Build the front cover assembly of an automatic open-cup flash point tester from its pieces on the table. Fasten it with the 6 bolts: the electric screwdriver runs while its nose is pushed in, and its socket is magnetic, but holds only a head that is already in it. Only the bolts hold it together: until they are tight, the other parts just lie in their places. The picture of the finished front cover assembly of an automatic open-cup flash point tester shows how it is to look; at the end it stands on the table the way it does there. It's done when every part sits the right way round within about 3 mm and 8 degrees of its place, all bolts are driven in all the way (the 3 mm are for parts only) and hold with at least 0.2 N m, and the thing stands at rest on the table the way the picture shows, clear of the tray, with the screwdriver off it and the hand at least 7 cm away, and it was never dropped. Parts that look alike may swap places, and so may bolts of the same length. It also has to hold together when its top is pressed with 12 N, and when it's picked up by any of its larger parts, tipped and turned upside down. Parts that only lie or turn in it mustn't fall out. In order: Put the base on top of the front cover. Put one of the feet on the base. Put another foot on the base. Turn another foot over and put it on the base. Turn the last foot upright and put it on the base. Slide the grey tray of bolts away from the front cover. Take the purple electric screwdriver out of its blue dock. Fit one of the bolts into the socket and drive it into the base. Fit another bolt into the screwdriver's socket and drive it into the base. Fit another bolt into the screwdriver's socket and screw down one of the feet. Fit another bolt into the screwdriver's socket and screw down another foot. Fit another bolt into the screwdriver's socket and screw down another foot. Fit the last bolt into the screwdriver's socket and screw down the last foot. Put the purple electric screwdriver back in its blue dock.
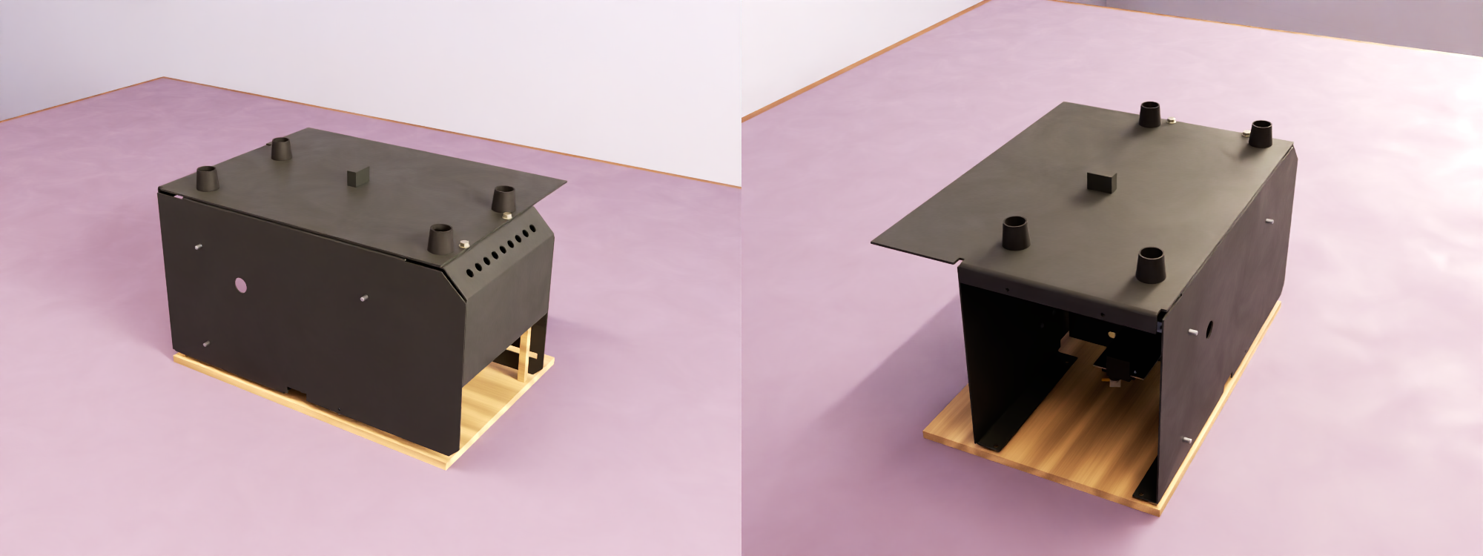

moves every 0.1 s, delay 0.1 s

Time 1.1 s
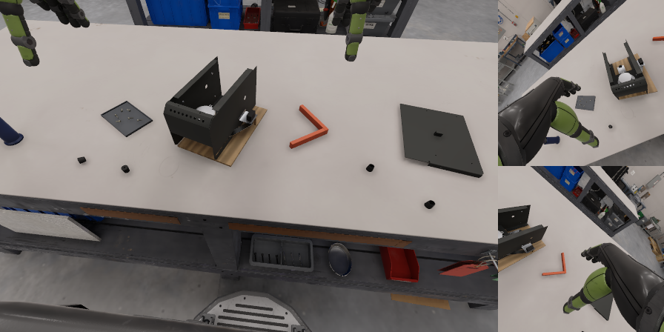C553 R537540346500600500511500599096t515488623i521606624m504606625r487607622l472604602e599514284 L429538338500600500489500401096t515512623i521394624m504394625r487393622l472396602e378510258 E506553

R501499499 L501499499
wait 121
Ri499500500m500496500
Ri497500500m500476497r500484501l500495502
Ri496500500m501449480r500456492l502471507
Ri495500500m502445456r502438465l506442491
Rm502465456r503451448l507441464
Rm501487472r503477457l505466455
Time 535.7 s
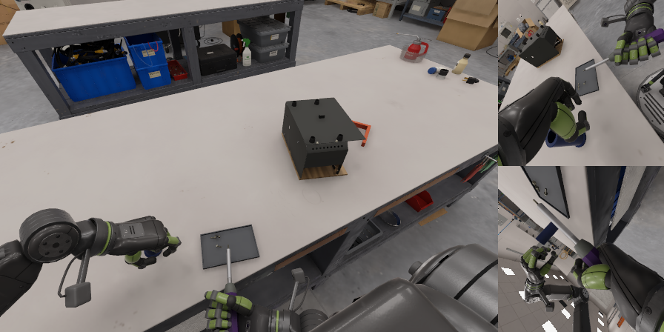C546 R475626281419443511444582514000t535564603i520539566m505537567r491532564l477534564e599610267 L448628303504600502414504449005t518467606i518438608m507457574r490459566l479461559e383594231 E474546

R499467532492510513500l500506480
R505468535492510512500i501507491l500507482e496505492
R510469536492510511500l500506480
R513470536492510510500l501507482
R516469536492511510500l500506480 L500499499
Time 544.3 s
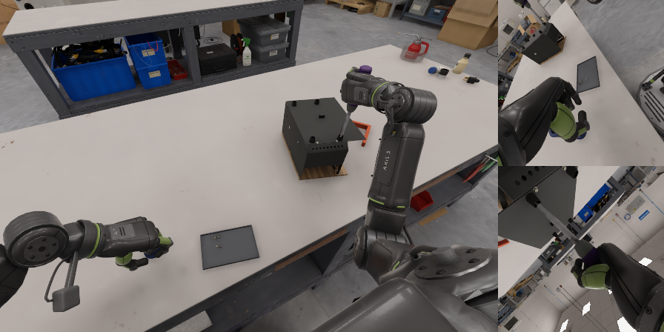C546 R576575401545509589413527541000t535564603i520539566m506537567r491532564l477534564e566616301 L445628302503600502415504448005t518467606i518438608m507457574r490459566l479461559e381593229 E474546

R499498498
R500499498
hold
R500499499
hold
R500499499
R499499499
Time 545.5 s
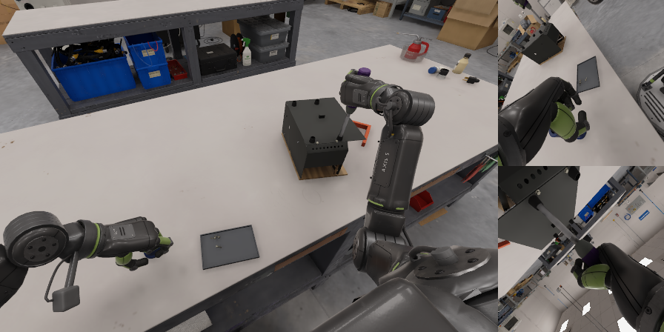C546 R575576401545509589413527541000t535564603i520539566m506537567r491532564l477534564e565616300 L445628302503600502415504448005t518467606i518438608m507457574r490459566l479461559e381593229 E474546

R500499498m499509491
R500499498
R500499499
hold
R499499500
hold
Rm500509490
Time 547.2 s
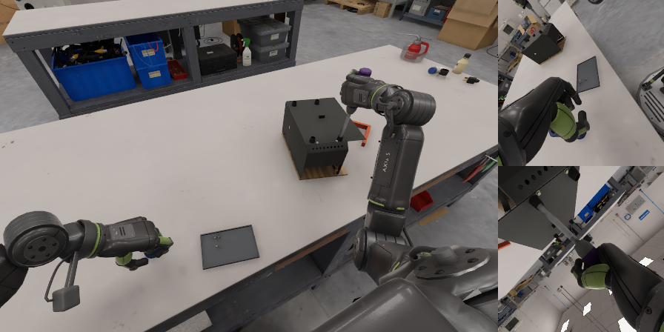C546 R576576401545510589413527541000t535564603i520539566m505537567r491532564l477534564e566616300 L445628302503600502415504448005t518467606i518438608m507457574r490459566l479461559e381593229 E474546

hold
Rl500504481
Rl501505482
hold
hold
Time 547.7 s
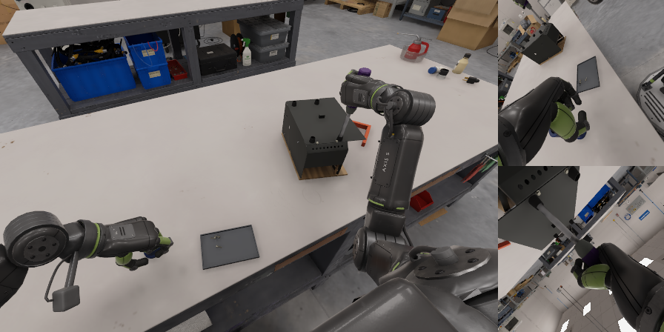C546 R575576401545509589413527541000t535564603i520539566m505537567r491532564l477534564e566616300 L445628302503600502415504448005t518467606i518438608m507457574r490459566l479461559e381593229 E474546

R500498499l500504481
Rl500505482
Rl500504481
Rl501505482
R499498500l501505481
R498499502l501505482
R498499502r498510488l501505481
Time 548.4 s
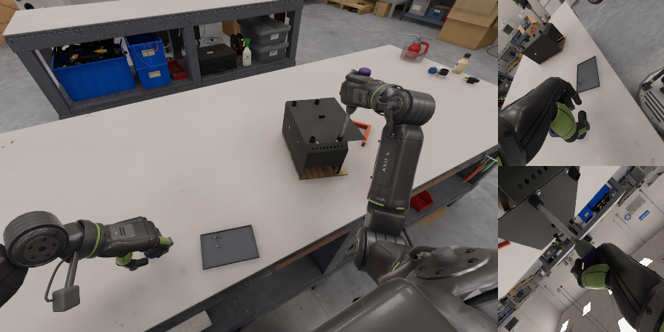C546 R575576401545509589413527541000t535564603i520539566m505537567r491532564l477534564e566616300 L445628302503600502415504448005t518467606i518438608m507457574r490459566l479461559e381593229 E474546

R499499500l501505482
R501500498l501505481
R502500496l501504482
R503500496
Rl500506480
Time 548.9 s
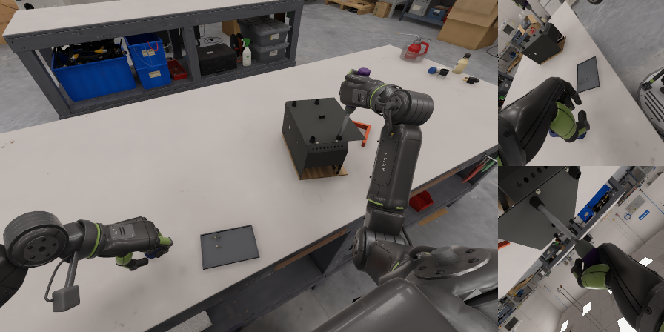C546 R576576401545509589413527541000t535564603i520539566m505537567r491532564l477534564e566616300 L445628302503600502415504448005t518467606i518438608m507457574r490459566l479461559e381593229 E474546

Rl500507482
R499500500l500506480
R497499500l501507482
R496499500l500506480
R497499499l501507482
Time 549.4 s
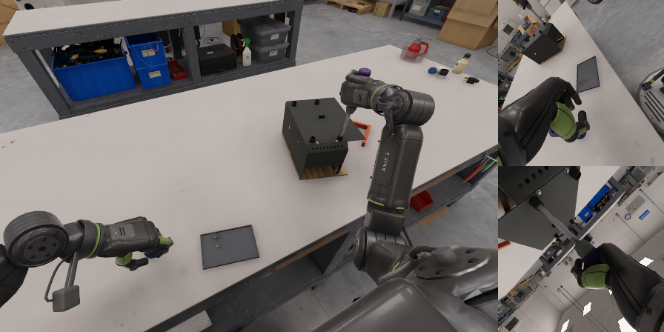C546 R576576401545510589413527541000t535564603i520539566m505537567r491532564l477534564e566616300 L445628302503600502415504448005t518467606i518438608m507457574r490459566l479461559e381593229 E474546

Rl500506480
R501500499l501507482
R503500499l500506480
R504499500l500507482
R503499501m500508490l500506480
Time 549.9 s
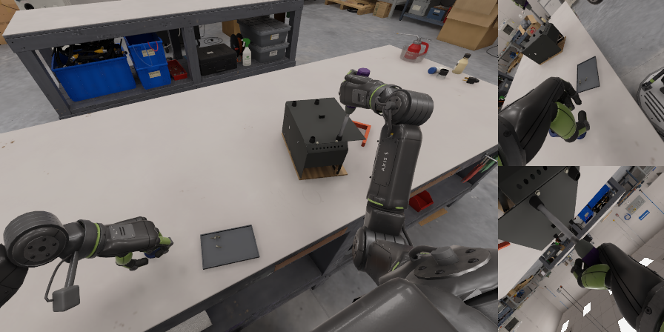C546 R576576401545510589413527541000t535564603i520539566m505537567r491532564l477534564e566616301 L445628302503600502415504448005t518467606i518438608m507457574r490459566l479461559e382593229 E474546

R501499500l501507482
R499499498l500506480
R498499496l501507482
R498499495l500506480
Rl500507482
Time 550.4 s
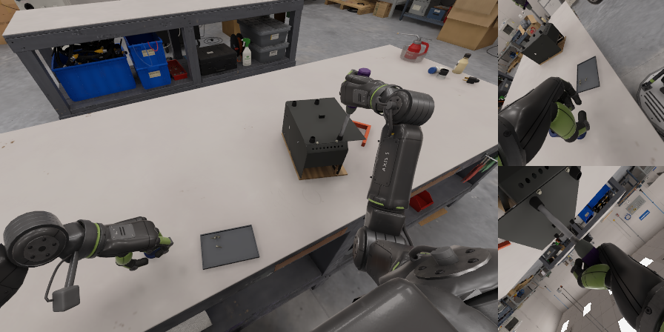C546 R576576401545509589413527541000t535564603i520539566m506537567r491532564l477534564e566616300 L445628302503600502415504448005t518467606i518438608m507457574r490459566l479461559e381593229 E474546

Rl500506480
R500499500l500507482
R500499502i501507491l500506480
R499499502l501507482
R499499502l500506480
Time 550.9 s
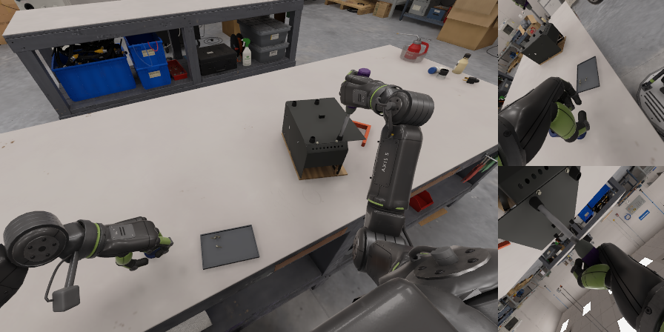C546 R576576402545509589413527541000t535564603i520539566m506537567r491532564l477534564e566616301 L445628302503600502415504448005t518467606i518438608m507457574r490459566l479461559e381593229 E474546

R499499500l501507482
R500499497l500506480
Rr499511488l501507482
R500499497l500506480
Rl500507482
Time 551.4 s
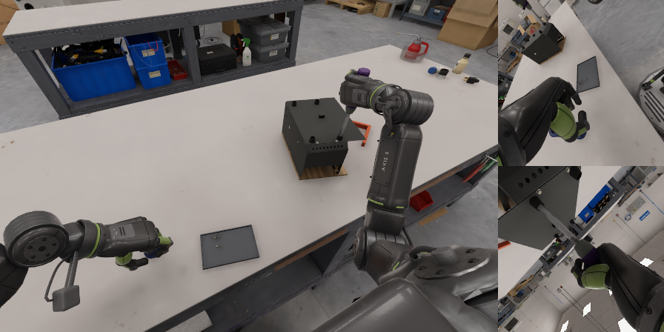C546 R576576402545509589413528541000t535564603i520539566m506537567r491532564l477534564e566616300 L445628302503600502415504448005t518467606i518438608m507457574r490459566l479461559e381593229 E474546

Rl500506480
Rl500507482
Rm499509491l500506480
Rl501507482
Rl500506480
Ri500508491l501507482
R500501500l500506480
R500502500l501507482
R500502500l500506480
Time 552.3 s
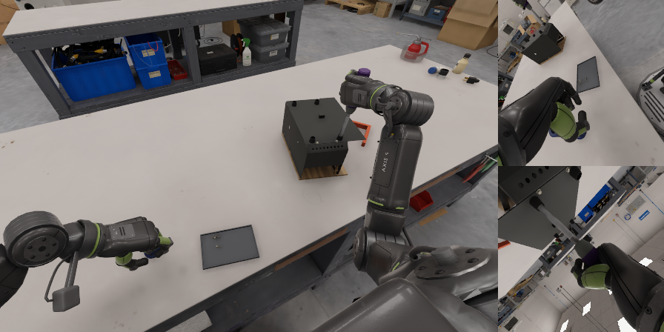C546 R576577402545509589413527541000t535564603i520539566m505537567r491532564l477535564e566616300 L445628302503600502415504448005t518467606i518438608m507457574r490459566l479461559e381593229 E474546

R500503501l501507482
Rl500506480
R501502500l500507482
R501503500l500506480
Rl501507482
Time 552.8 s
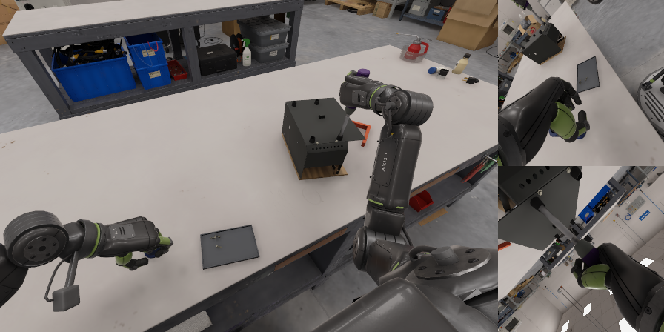C546 R576577402545510589413527541000t535564603i520539566m505537567r491532564l477534564e566616301 L445628302503600502415504448005t518467606i518438608m507457574r490459566l479461559e382593229 E474546

R500503500501500500500l500506480
R500503500l501507482
Ri501508491l500506480
R500504500l501507482
Rl500506480
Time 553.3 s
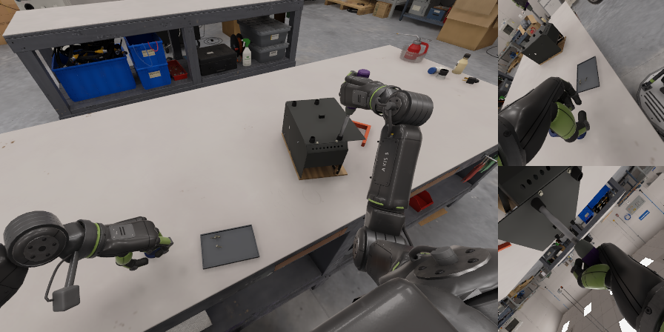C546 R576578402544510589413527540000t535564603i520539566m505537567r491532564l477534564e566616301 L445628302503600502415504448005t518467606i518438608m507457574r490459566l479461559e381593229 E474546

Rl500507482
Rm500509490r498510488l500506480
Rl500507482
R500504500l500506480
Rl501507482
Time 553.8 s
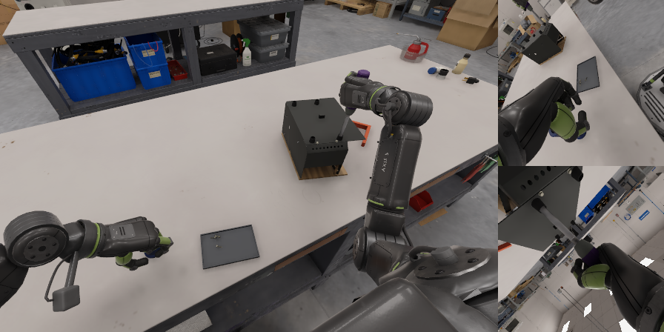C546 R576578402544510589413527540000t535564603i520539566m505537567r491532564l477534564e566616300 L445628302503600502415504448005t518467606i518438608m507457574r490459566l479461559e382593230 E474546

Rl500506480
Rl501507482
Rl500506480
Rl501507482
R500504499l500506480
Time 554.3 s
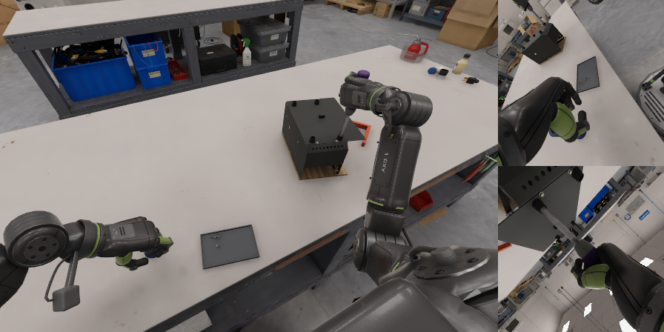C546 R576578402544510589413527540000t535564603i520539566m505537567r491532564l477534564e566616300 L445628302503600502415504448005t518467606i518438608m507457574r490459566l479461559e382593230 E474546

Rl501507482
Rl500506480
Rl501507482
Rl500506480
R500504500l501507482
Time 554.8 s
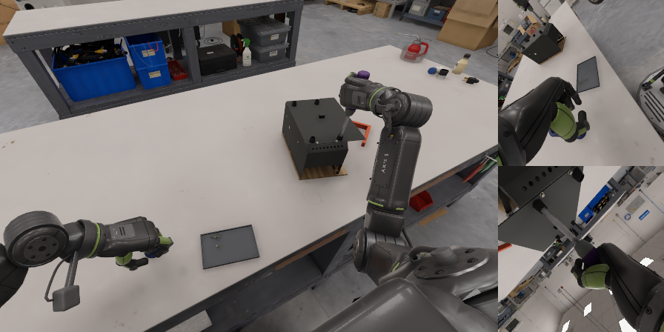C546 R576578402544510589413527541000t535564603i520539566m505537567r491532564l477535564e566617300 L445628302503600502415504448005t518467606i518438608m507457574r490459566l479461559e382593229 E474546

Rl500506480
Rr499511488l500507482
Rl500506480
Rl501507482
R499504500l500506480
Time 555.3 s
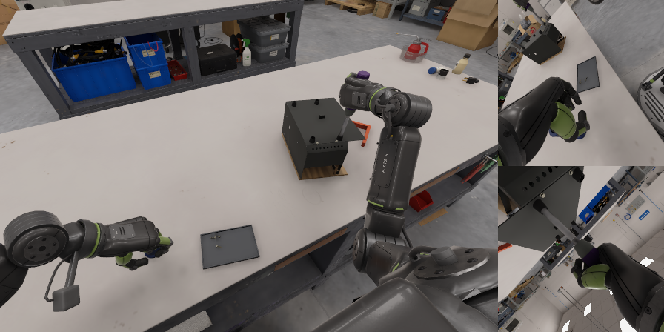C546 R576579402544510589413527541000t535564603i520539566m505537567r491532564l477534564e566617300 L445628302503600502415504448005t518467606i518438608m507457574r490459566l479461559e382593230 E474546

Rl501507482
Rl500506480
Rl501507482
Rl500506480
R500504500l500507482
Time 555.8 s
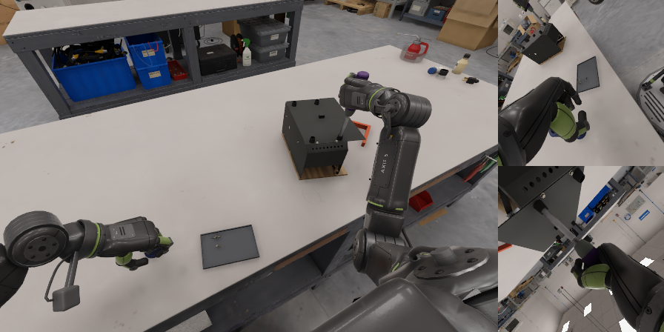C546 R576579402544510589413527540000t535564603i520539566m505537567r491532564l477534564e566617300 L445628302503600502415504448005t518467606i518438608m507457574r490459566l479461559e382593230 E474546

Rl500506480
Rl501507482
Rl500506480
Rl501506482
Rl500506480
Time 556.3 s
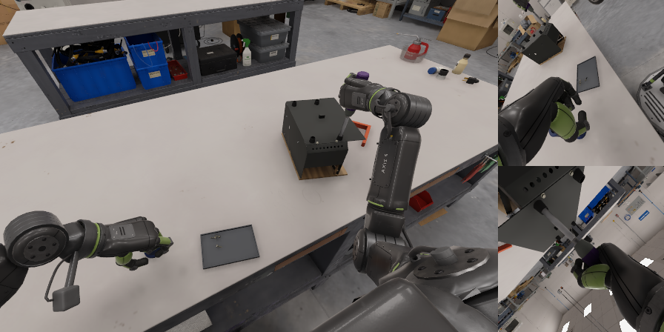C546 R576579402544511589412527540000t535564603i520539567m505537567r491532564l477535564e566617300 L445628302503600502415504448005t518467606i518438608m507457574r490459566l479461559e382593230 E474546

Rr499510487l501506482
Rl500506480
Rl501506482
Rl500506480
Rl501506482
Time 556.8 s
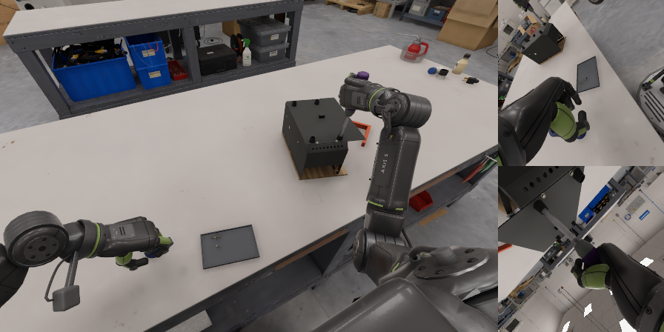C546 R576579402544510589413527540000t535564603i520539567m505537567r491532564l477535564e566617300 L445628302503600502415504448005t518467606i518438608m507457574r490459566l479461559e382593230 E474546

Rl500506480
Rm500508490l501506482
Ri501507491l500506480
Rl501506482
Rl500506480
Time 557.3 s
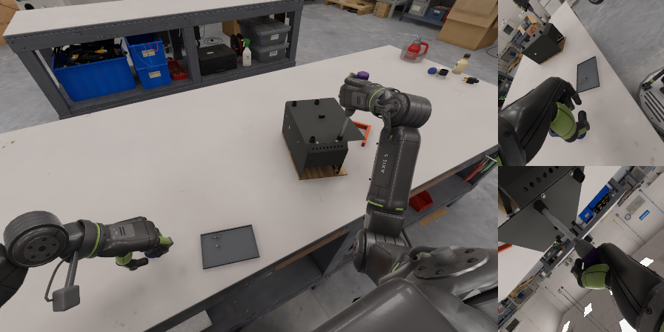C546 R576579402544510589413527540000t535564603i520539567m506537567r491532564l477535564e566617300 L445628302503600502415504448005t518467606i518438608m507457574r490459566l479461559e382593230 E474546

Rl501506482
Rl500506480
Rl501506482
Rl500506480
Rl501506482
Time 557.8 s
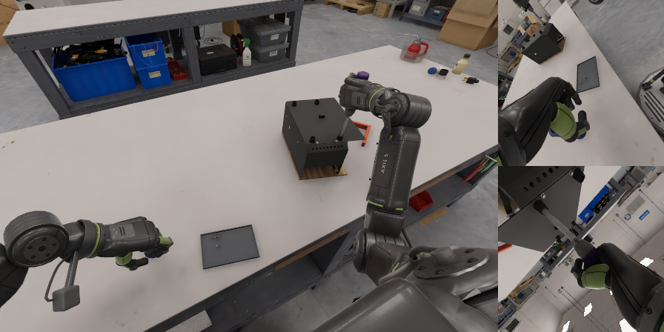C546 R576579402544510589413527540000t535564603i520539567m506537567r491532564l477535564e566617300 L445628302503600502415504448005t518467606i518438608m507457574r490459566l479461559e382593230 E474546

Rl500506480
Rr498510487l501506482
Rl500506480
Rl501506482
Rl500506480
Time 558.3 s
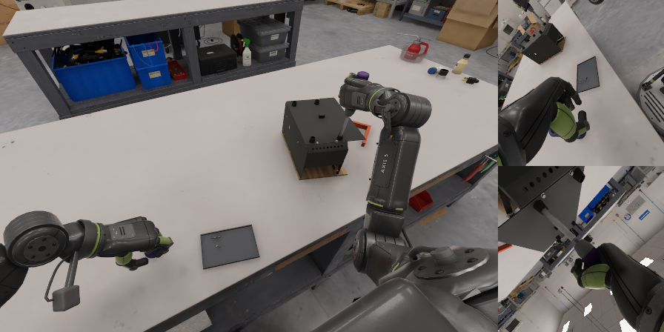C546 R576579402544510589413527540000t535564603i520539567m506537567r491532564l477535564e566617300 L445628302503600502415504448005t518467606i518438608m507457574r490459566l479461559e382593230 E474546

Rl501506482
Rl500506480
Rl501506482
Rr499510487l501506480
Ri501507490l501507482
Rl500506480
Rl501506482
Rl500506480
Rl501506482
Rl500506480
Rl501506482
Ri500508491l500506480
Rl501506482
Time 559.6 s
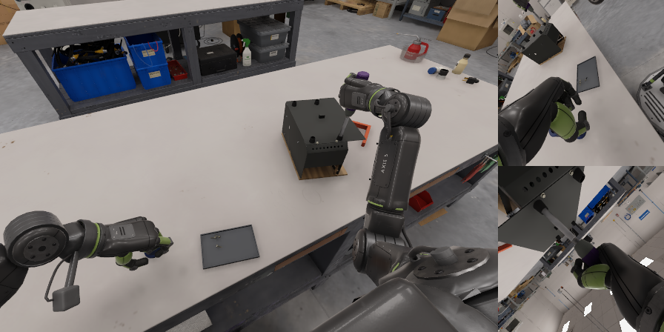C546 R576579402544510589413527541000t535564603i520539566m506537567r491532564l477535564e566617300 L445628302503600502415504448005t518467606i518438608m507457574r490459566l479461559e382593230 E474546

Rl500506480
Rl501506482
Rl500506480
Rl501506482
Rl500506480
Rl501506482
Rl500506480
Rl501506482
Rl500506480
Rl501506482
Rl500506480
Rl501506482
Rl500506480
Rl501507482
Rl500506480
Rl501506482
Rl500506480
Ri501508491l501506482
Rm499508490l500506480
Rl501506482
Rl500506480
Rl501507482
Rl501506480
Rl501506482
Rl500506480
Rl501506482
Rl500506480
Rl501506482
Rl500506480
Rl501506482
Rm500508490l500506480
Rl501506482
Rl500506480
Rl501506482
Rl500506480
Rl501506482
Rl500506480
Rl501506482
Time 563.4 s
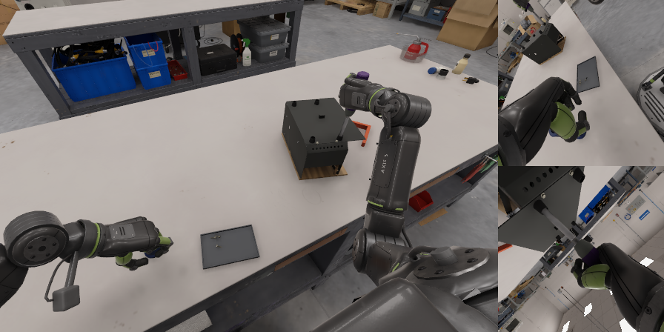C546 R576579402544510589413527541000t535564603i520539566m505537567r491532564l477535564e566617300 L445628302503600502415504448005t518467606i518438608m507457574r490459566l479461559e382593230 E474546

Rl500506480
Rl501506482
Rl500506480
Rl501507482
Rl501506480
Rl501506482
Rl500506480
Rl501506482
Rl500506480
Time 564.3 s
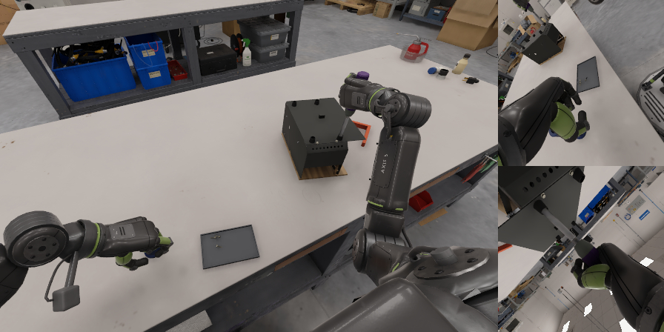C546 R576579402544510589413527541000t535564603i520539566m505537567r491532564l477535564e566617300 L445628302503600502415504448005t518467606i518438608m507457574r490459566l479461559e382593230 E474546

Rl501506482
Rl500506480
Rl501506482
Rl500506480
Rl501506482
Rl500506480
Rl501506482
Rl500506480
R499500498l501506482
R498495497l500506480
R498489498l501506482
R499483497l500506480
R502474491l501506482
R504473485l500506480
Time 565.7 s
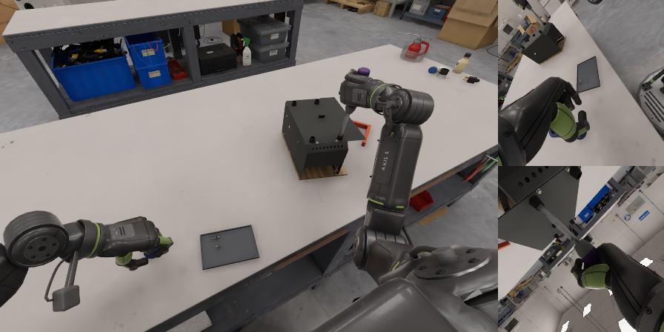C546 R575575401544510589413527541000t535564603i520539566m505537567r491532564l477535564e566615301 L445628302503600502415504448005t518467606i518438608m507457574r490459566l479461559e381593229 E474546

R497484477503497498500l501506482
R486499471507493495500l500506480
R477508470509490493500l501506482
R472510470510489491500l500506480
R470510470511489491500l501506482
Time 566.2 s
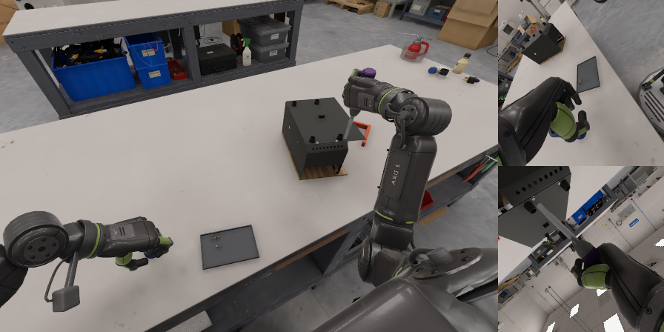C546 R569571388534496594411531534000t535564603i520539566m505537567r491532564l477535564e567622289 L445628302503600502415504448005t518467606i518438608m507457574r490459566l479461559e381593229 E474546

R470509470511488492500l500506480
R470509470511488491500l500506482
R470510470511488491500l500506480
R470510470511488491500l501506482
R471509471511488491500l500506480
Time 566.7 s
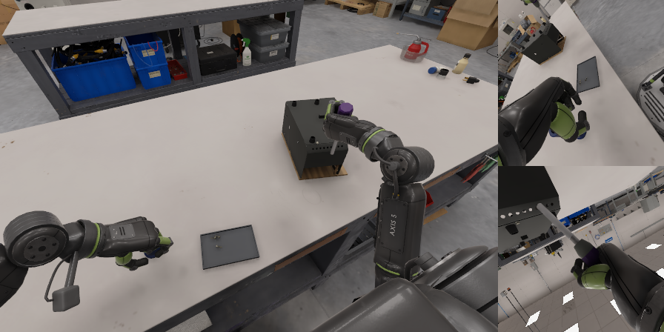C546 R551576372510472595411540521000t535564603i520539566m505537567r491532564l477535564e566629265 L445628302503600502415504448005t518467606i518438608m507457574r490459566l479461559e381593229 E474546

R472509471511488492500i501507491l501506482e512498460
R474510472511489492500l500506480
R474511473511489491500l501506482
R473511474511488491500l500506480
R474512474511488491500l500506482
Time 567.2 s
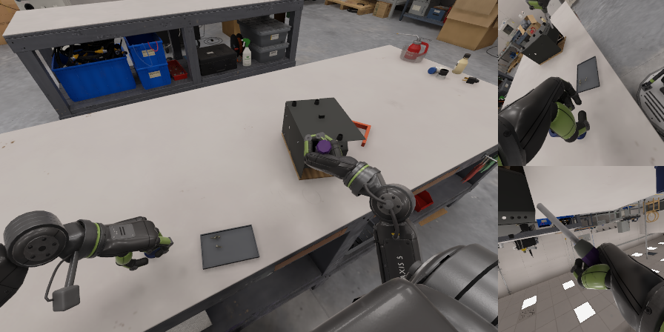C546 R535582357484453587415551513000t535564603i521539566m506537567r491532564l477535564e572626246 L445628302503600502415504448005t518467606i518438608m507457574r490459566l479461559e381593229 E474546

R476512474511488490500l500506480e516489479
R475514472510488491500l501506482e518488481
R473516470510489491500l500506480 L501500500
R472517470510490492500l501506482e509490482 L505502502500496500500
R471518469510490492500l500506480e509490484 L510504506500492500500
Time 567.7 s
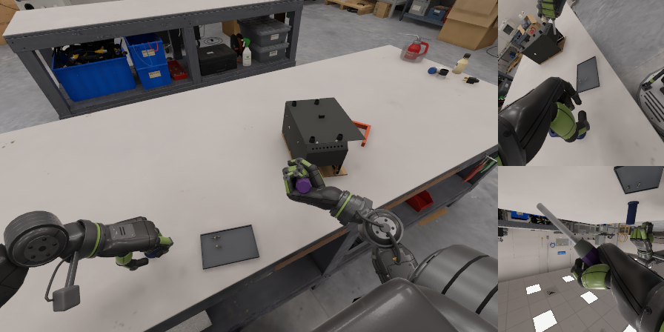C546 R521589342461443572422562507000t535564603i521539566m506537567r491532564l477535564e577622236 L445628302503600502415504448005t518467606i518438608m507457574r490459566l479461559e381593230 E474546

R471521467509490492500l501506482e510489485 L517507509500487500500
R472522465509490492500l500506480e507490485 L521510511500483500500
R474523465510489491500l500506482e510490490 L522512512500482500500
R475524467510489491500l500506480e508493494 L522512513501482500500
R478524468510489491500l500506482 L522512512501482500500
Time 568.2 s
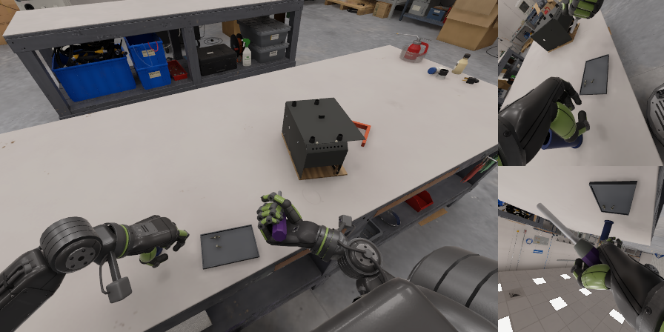C546 R503603322438439549432573505000t535564603i521539566m506537567r491532564l477535564e581616227 L456633308502600502433503426005t518467606i518438608m507457574r490459566l479461559e390602235 E474546

R481524467511488491500i500508491r498510488l500506480 L523512511500482500500
R485524467511488490500l501506482 L523511511500482500500
R489524467511489490500l501506481 L524510512501482501500
R495525465510489491500l501506482 L523510513501482501500
R502527463510489491500l501505481 L522511512500483500500
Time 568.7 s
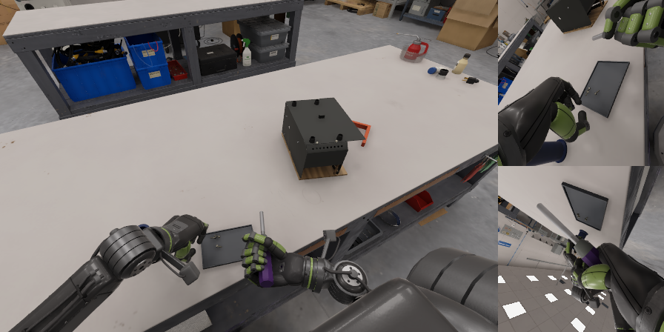C546 R494615304422442525442581507000t535564603i520539566m505537567r491532564l477535564e581614223 L467639314501600503459504409005t518467606i518438608m507457574r490459566l479461559e402611240 E474546

R509527463510489491500l501504482 L518510509500486500500
R515527464510489491500 L514507507500490500500
R519524465510489492500e509484487 L507503504500494500500
R520521467510490492500
R517517473508492493500
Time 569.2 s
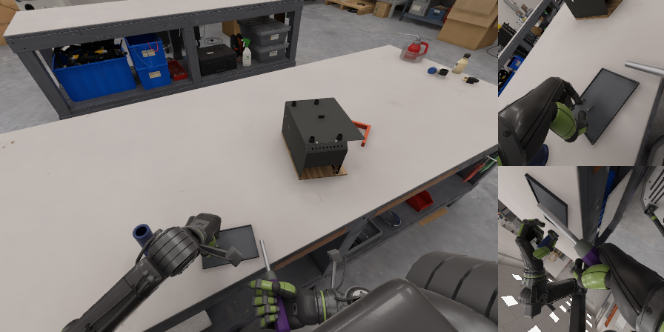C546 R501632281411454496454588513000t535564603i520539566m505537567r491532564l477535564e587604215 L475644319501600503482503402005t518467606i518438608m507457574r490459566l479461559e415617244 E474546

R512512479506493495500 L499500499
R506506489504496497500
hold
R499499500
R499499500500500499500m500509490
